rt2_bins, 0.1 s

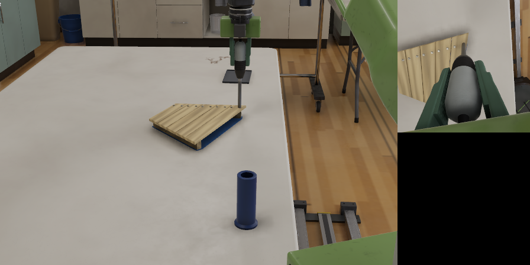R 1022 -7 925, 0 0 -100, -40 -92 0, 32. Base. Camera -443 530 1381, 89 -25 -39, -28 -96 -2

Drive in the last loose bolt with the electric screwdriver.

0 128 128 129 128 128 128 199 128 128 128
